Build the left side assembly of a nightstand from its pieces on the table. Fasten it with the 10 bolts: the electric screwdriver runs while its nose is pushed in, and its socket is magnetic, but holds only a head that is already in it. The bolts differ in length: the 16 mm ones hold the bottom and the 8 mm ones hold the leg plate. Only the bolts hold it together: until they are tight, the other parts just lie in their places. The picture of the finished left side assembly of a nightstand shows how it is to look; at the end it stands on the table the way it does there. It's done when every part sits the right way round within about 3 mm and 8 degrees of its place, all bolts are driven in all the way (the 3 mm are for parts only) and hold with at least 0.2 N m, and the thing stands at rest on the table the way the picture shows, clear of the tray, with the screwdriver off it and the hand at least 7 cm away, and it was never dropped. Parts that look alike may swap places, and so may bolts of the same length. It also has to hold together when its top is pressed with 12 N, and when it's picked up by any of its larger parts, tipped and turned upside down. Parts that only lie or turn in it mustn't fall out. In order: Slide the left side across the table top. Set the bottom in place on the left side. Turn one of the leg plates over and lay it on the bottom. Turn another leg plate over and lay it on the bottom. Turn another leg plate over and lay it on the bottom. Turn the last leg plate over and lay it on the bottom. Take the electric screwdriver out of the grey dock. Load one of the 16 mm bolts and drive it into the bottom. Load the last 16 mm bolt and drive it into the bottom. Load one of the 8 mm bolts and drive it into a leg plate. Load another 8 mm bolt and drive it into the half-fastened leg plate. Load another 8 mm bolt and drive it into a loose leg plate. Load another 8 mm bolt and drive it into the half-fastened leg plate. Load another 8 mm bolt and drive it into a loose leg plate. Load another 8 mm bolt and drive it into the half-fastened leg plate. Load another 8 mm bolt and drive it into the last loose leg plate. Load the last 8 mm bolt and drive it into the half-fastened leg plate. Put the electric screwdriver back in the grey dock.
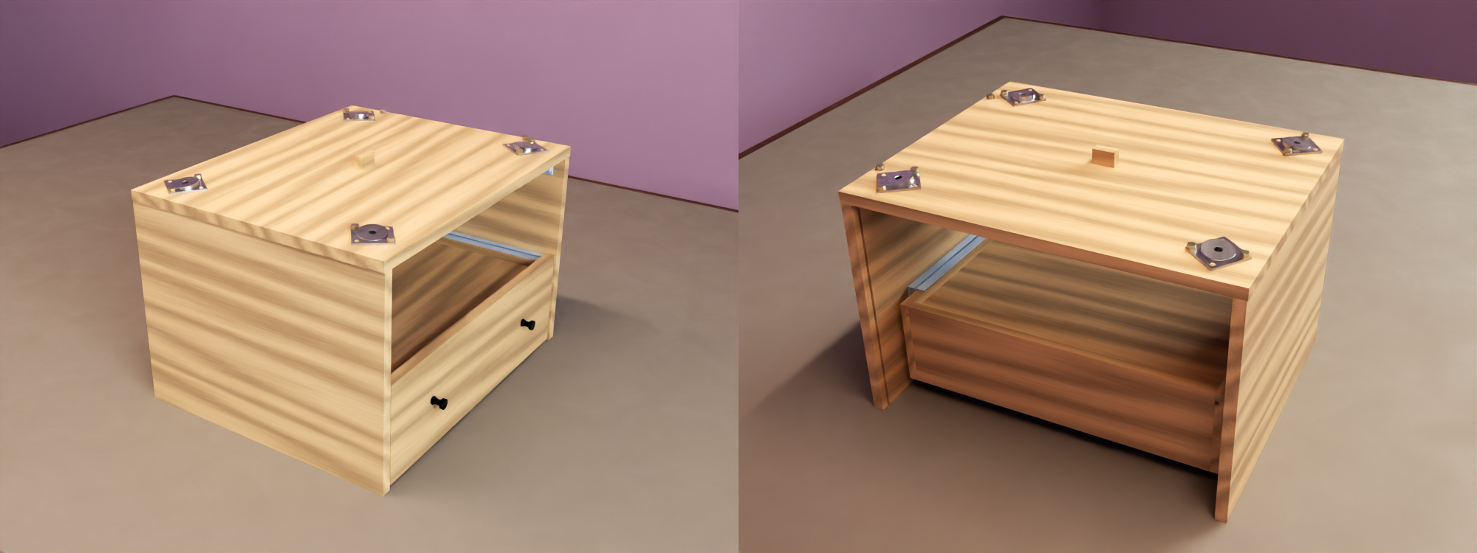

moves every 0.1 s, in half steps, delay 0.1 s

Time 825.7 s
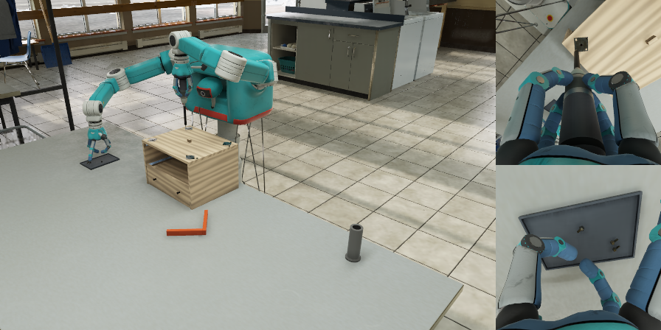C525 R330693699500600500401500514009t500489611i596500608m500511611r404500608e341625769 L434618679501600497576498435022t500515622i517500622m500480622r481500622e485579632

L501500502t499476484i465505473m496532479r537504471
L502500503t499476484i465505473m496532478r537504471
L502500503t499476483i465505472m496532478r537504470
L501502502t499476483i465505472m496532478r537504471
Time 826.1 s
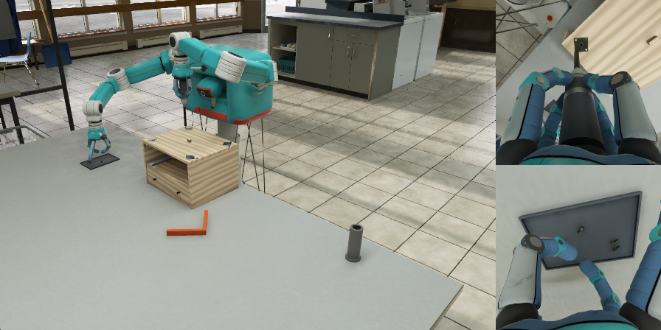C525 R330693699500600500401500514009t500489611i596500608m500511611r404500608e341625769 L434619679501600497576498435022t500515622i517500622m500480622r481500622e484579632

Lt499476483i465505472m496532478r536504471
Lt499476484i465505473m496532478r537504471
Lt499476484i465505473m496532478r537504471
Lt499476484i465504473m496532478r537504471
Lt499476484i465504473m496532478r537504471
Lt499476484i465504473m496532478r537504471
Lt499476484i465504473m496532478r537504471
L503498501t499476484i465504473m496532478r537504471
L504494502t499476484i465504473m496532478r537504471
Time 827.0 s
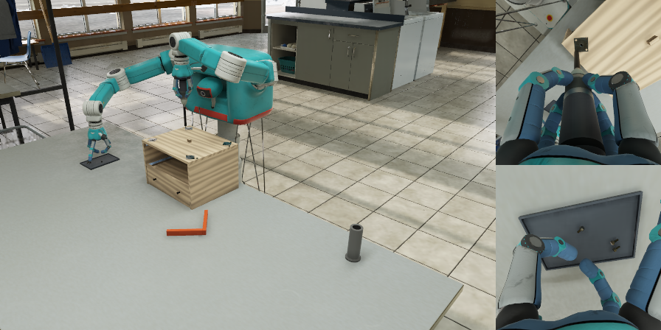C525 R330693699500600500401500514009t500489611i596500608m500511611r404500608e341625769 L434619679500600497576498435021t500515622i517500622m500480622r481500622e484580632

L502492503t499476483i465504472m496532478r537504471
L501490502t499476483i465504472m496532478r537504470
L501490502t499476483i465504472m496532478r537504470
L501492502t499476484i465504473m496532478r537504471
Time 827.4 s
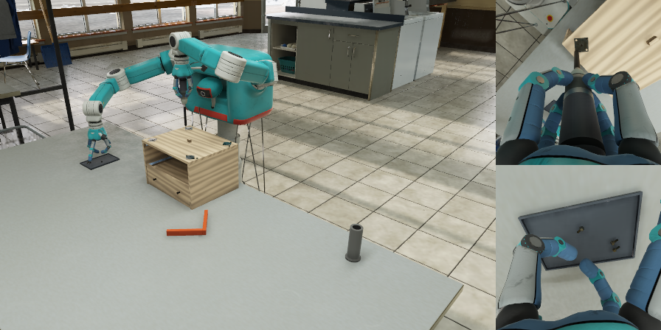C525 R330693699500600500401500514009t500489611i596500608m500511611r404500608e341625769 L434618679501600497576498435022t500515622i517500622m500480622r481500622e484579632

Lt499476484i465504473m496532478r537504471
L501498502t499476484i465504473m496532478r537504471
Lt499476484i465504473m496532478r537504471
L503500501t499476484i465504473m496532478r537504471
